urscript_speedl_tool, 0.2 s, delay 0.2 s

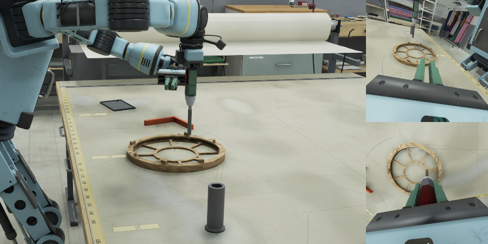R 31 387 1690, 0 100 0, 17 0 -99, 32. L -38 469 2074, -11 14 -98, -99 0 11, 12. Base. Camera 620, 1 28 96, 100 -2 0

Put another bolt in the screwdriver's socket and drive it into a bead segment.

speedl(in_tool([0.008, 0.097, 0.089, 0.00, 0.00, 0.00]), a=5) # right
rq_move(255) # right
speedl(in_tool([0.000, 0.000, 0.000, 0.00, 0.00, 0.00]), a=5) # left
rq_move(228) # left
set_base([0.000, 0.000, 0.00])
